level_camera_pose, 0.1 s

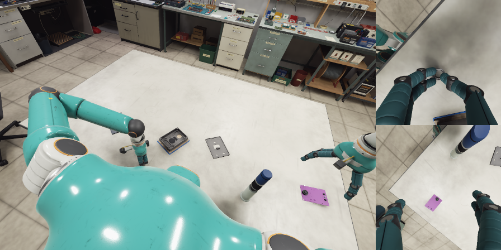R 490 478 243, 0 100 0, -46 0 89, 126, tips 0 -75 146, 12 74 147, -12 74 147. L -165 750 427, 0 100 0, -38 0 93, 7, tips 0 12 145, 12 -12 146, -12 -11 146. Base. Camera 1530, 6 74 66, 100 -8 0
R622619311500600500454500589126t500500500i500500500m500500500 L459687357500600500462500593007t500500500i500500500m500500500 B500500500

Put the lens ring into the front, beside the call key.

L460685358500600500462500593000t500492497i500507497m500507498
